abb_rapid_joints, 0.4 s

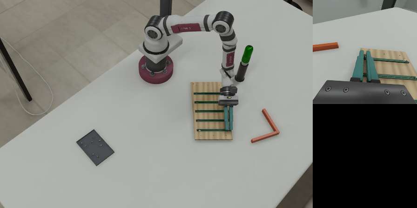R joints -23 60 113 -129 74 -28, 467 -19 37, 64 -64 -43, -70 -71 0, 6. Camera 769 -769 1345, -39 39 -83, 71 71 0
MoveAbsJ [-23.5,59.9,112.6,-128.7,73.5,-28.3], vmax, fine, tool0;
g_MoveTo 6.2;

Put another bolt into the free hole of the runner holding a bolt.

MoveAbsJ [-23.5,60.5,112.2,-128.8,73.7,-28.1], vmax, fine, tool0;
g_MoveTo 0.0;
